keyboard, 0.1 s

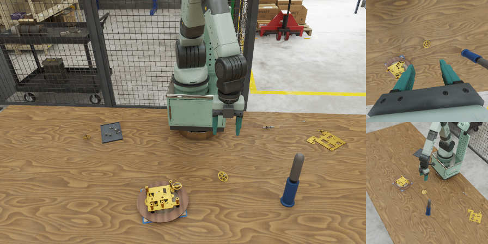R 128 560 754, 0 100 0, 99 0 -10, 64. Camera 806, -2 57 82, 100 3 0

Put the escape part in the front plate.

> d21 f5 w8
